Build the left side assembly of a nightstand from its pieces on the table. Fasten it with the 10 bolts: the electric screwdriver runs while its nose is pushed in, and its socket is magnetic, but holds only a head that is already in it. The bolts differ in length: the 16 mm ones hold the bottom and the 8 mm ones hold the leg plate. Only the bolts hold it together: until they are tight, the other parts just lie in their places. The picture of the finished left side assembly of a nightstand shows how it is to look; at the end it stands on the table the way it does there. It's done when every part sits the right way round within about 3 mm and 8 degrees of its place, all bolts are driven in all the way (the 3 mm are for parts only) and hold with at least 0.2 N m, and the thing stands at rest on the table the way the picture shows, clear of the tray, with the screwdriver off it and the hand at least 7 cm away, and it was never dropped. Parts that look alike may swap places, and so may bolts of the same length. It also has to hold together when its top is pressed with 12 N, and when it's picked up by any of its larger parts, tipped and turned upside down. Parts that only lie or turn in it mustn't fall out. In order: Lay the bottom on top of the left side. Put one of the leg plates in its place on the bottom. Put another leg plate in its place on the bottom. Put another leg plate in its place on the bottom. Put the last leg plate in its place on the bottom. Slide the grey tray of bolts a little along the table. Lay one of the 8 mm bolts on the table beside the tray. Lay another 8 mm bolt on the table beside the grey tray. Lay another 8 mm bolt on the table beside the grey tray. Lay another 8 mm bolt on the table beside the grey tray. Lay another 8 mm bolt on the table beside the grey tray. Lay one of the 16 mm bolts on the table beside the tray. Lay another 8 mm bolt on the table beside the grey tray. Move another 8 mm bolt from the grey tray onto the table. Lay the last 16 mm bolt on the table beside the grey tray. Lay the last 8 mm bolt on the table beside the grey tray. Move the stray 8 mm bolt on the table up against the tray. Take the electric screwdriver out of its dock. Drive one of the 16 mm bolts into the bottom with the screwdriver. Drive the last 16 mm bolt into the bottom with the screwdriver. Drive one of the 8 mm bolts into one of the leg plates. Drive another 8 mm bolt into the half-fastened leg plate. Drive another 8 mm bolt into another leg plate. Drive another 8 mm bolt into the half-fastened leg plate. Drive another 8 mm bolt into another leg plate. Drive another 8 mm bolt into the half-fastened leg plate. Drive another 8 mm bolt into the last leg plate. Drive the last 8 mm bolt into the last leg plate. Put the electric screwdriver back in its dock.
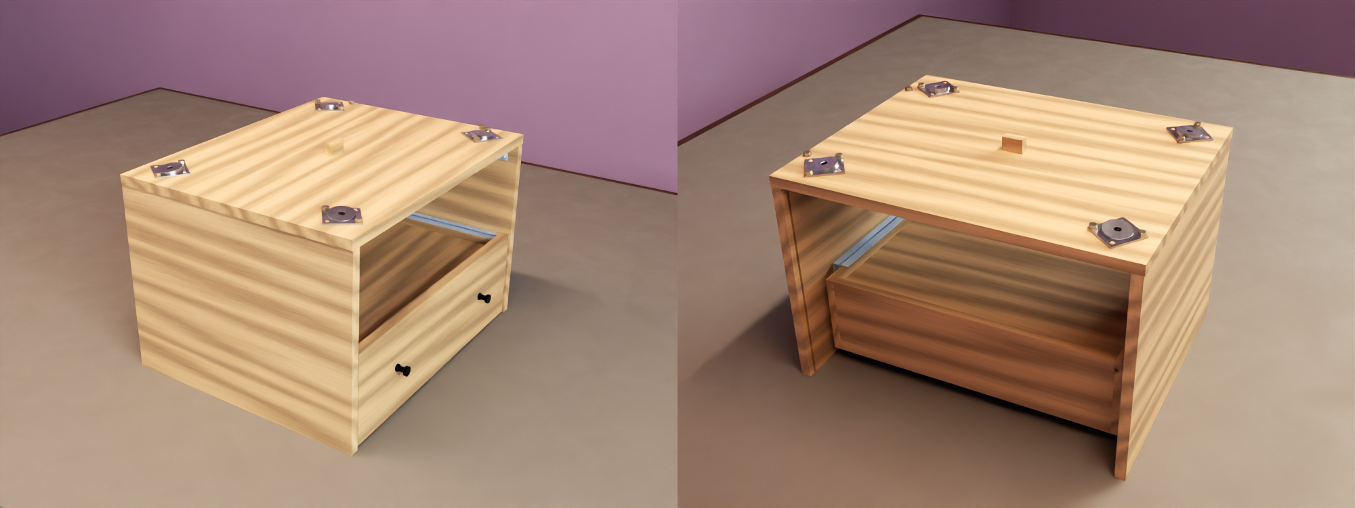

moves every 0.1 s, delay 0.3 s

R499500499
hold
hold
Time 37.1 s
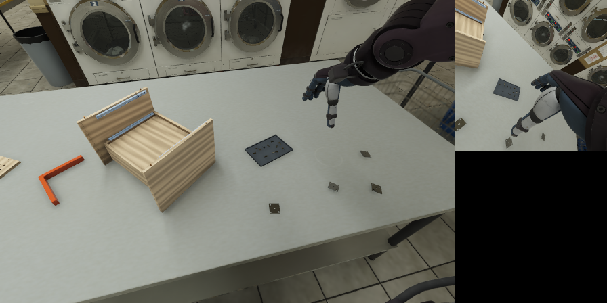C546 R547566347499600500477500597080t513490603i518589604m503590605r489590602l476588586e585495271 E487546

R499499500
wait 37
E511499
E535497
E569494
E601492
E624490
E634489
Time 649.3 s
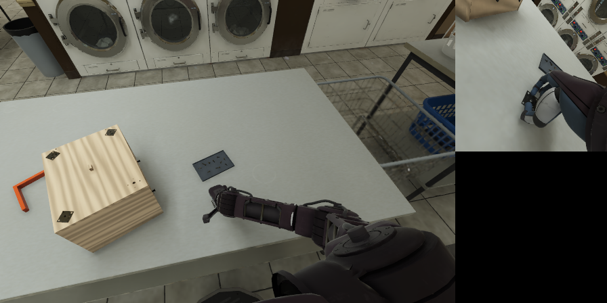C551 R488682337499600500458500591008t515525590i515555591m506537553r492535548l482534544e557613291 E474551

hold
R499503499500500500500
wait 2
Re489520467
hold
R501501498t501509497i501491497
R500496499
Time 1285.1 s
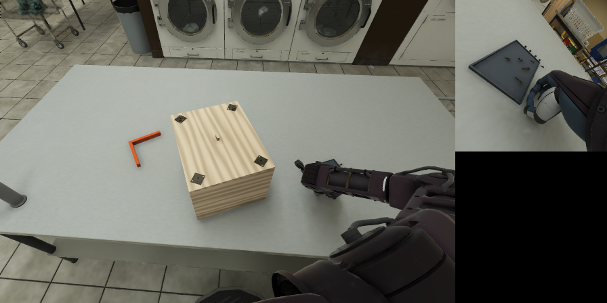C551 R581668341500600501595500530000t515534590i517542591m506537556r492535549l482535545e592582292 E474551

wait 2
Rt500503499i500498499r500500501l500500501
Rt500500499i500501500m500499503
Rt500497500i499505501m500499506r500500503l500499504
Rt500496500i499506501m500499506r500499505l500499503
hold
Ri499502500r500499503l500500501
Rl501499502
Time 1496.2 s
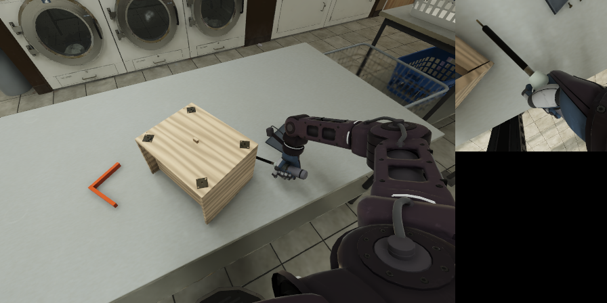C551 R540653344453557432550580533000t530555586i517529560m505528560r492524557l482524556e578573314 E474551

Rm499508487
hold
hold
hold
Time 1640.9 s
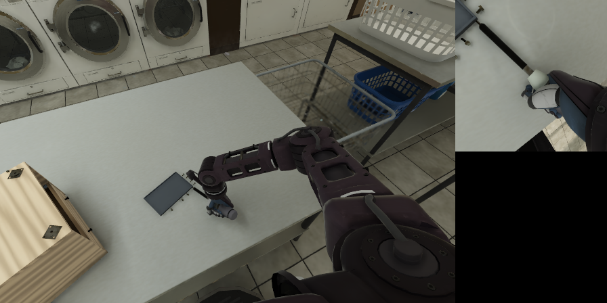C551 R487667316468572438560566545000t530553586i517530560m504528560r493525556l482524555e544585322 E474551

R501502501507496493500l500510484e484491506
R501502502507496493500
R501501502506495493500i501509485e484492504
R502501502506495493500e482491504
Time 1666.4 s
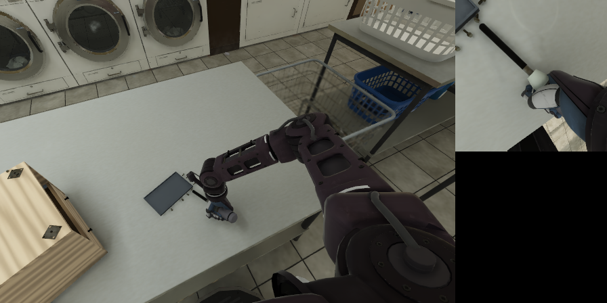C551 R486666313466569436558569543000t530553586i517530560m504528560r493525556l482524555e542579325 E474551

R495500498
R495499500
R495499502
R495499504
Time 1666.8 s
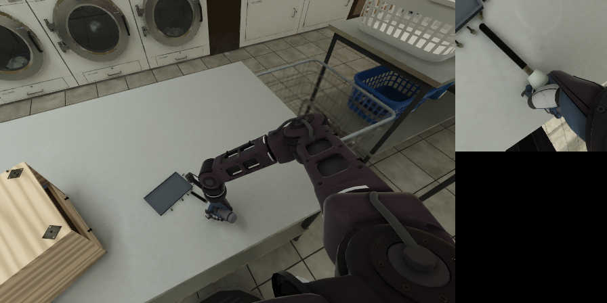C551 R485666313468569435557569544000t530553586i517530560m504528560r493525556l482524555e541579325 E474551

R497499503m501508488
R500499502
R502499502l500509484
R502499501
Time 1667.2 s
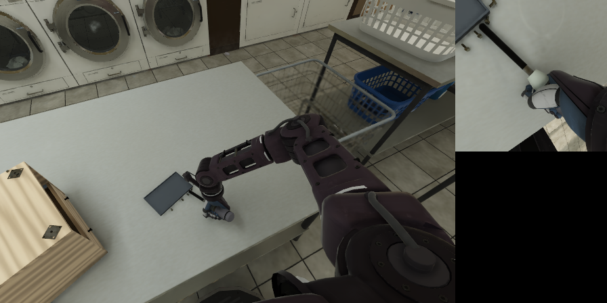C551 R484666314468569435557569544000t530553586i517530560m505528560r493525556l482524555e540580325 E474551

R502499500i501509485
R503499500m500508488
R503499500
R503499500m499508488
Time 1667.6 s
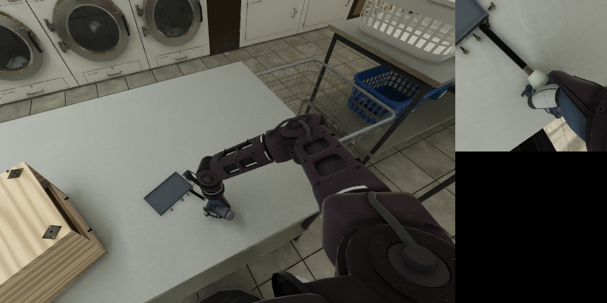C551 R484666315468569435557569544000t530553586i517530560m505528560r493525556l482524555e540580325 E474551

R503499500
R503499500
R502499500
R502499500
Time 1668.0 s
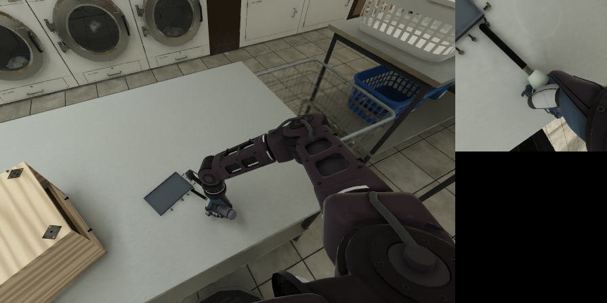C551 R486666315468569435557569544000t530553586i516530560m505528560r493525556l482524555e541579325 E474551

R503499499
R504499497
R505499495l501510483
R505498494
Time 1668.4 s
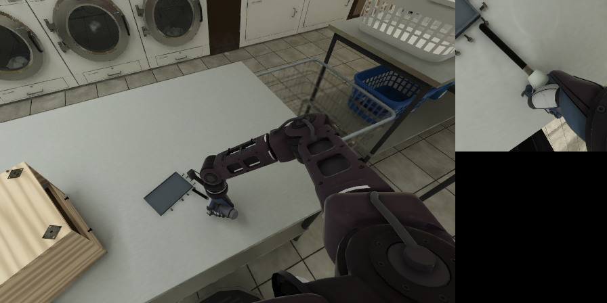C551 R487666316468569435557569544000t530553586i516530560m504528560r493525556l482524555e542579325 E474551

R505498498
R505498502
R503498503l500509483
hold
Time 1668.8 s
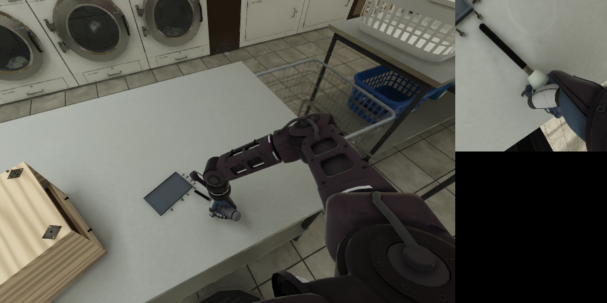C551 R489666314468569435557569544000t530553586i516530560m504528560r493525556l483524555e544579325 E474551

R500499500
hold
hold
Rm500508488l499509484
hold
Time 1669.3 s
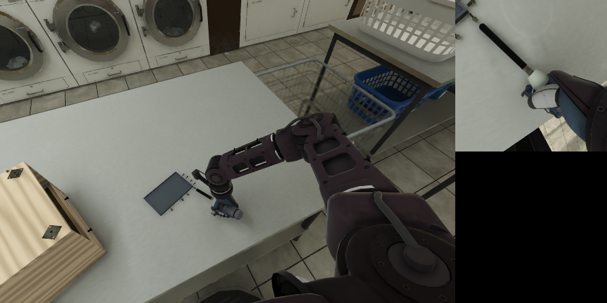C551 R490666315468569435557569544000t530553586i516530560m504528560r493525556l483524555e545578325 E474551

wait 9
Rl500509483
Rm501508488
hold
hold
hold
hold
Ri502509485m500508488
hold
hold
Rm499508488
Rl501510483
hold
hold
hold
hold
Rl500509483
hold
hold
Rr498511490l499509484
Ri501509485
hold
hold
hold
Rm500508488
Rr499511491
hold
hold
hold
hold
R499499499
R497500499502501498500
R495500499503502497500m501508488l500510483
R495500500504502497500
R495500500503501498500
R496500501
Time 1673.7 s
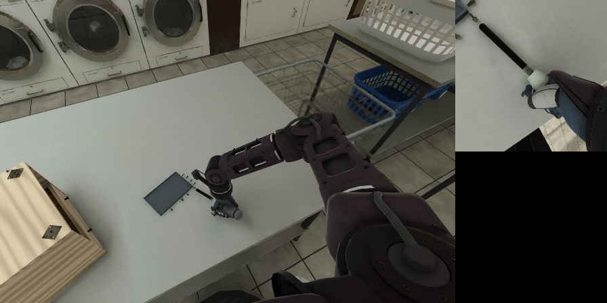C551 R490666315468569435558568545000t530553586i516530560m504528560r492525555l482524555e545579325 E474551

R497500501
R498500501m500508488
hold
R499499500
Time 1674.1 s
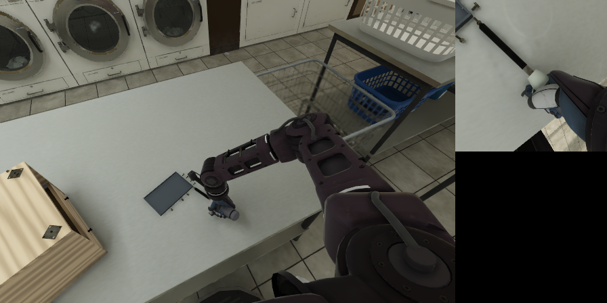C551 R488666316469572438561565546000t530553586i516530560m505528560r492525555l482524555e542579325 E474551

Rm499508488
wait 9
R499499500
hold
hold
Rm500508488
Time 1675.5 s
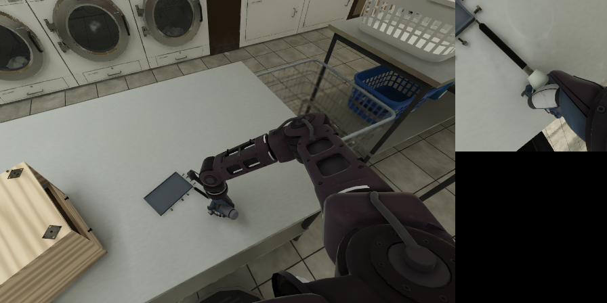C551 R487667317469572438561565546000t530553586i516530560m504528560r492525555l482524555e542579325 E474551

hold
Rr499511491
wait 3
Rl500509484
R499500500
hold
Re497497501
hold
hold
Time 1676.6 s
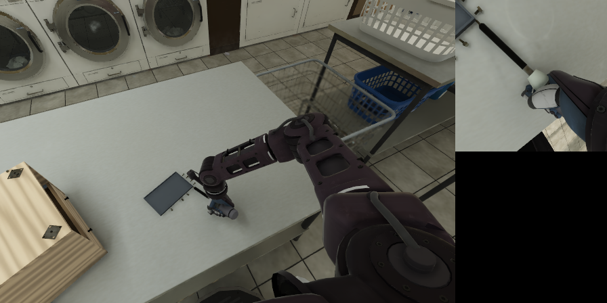C551 R487667317469572438561565546000t530553586i516530560m504528560r493525555l482524555e541579325 E474551

R499499500
hold
Rm501508488
hold
